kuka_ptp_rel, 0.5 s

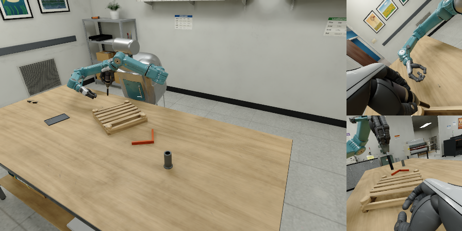R joints 88 56 -72 103 136 -55 -3, 487 -105 96, -58 57 -58, 67 74 6, 0, tips 18 35 106, 18 58 108, 6 43 74. L joints 122 42 -70 99 120 -72 -18, 518 81 258, 2 -16 -99, -15 98 -16, 25, tips 18 -27 124, 23 -67 124, 6 -67 124. Torso joints 110. Base. Camera 1487 1180 761, -75 -45 -49, -50 87 -2

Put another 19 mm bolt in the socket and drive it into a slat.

R: PTP_REL {A1 5.36, A2 -10.16, A3 -0.32, A4 -6.65, A5 -5.97, A6 -14.26, A7 -19.17}
R: GRIP(1.0)
L: PTP_REL {A1 3.17, A2 7.74, A3 -5.05, A4 2.02, A5 -7.67, A6 -3.36, A7 10.49}
L: GRIP(10.1)
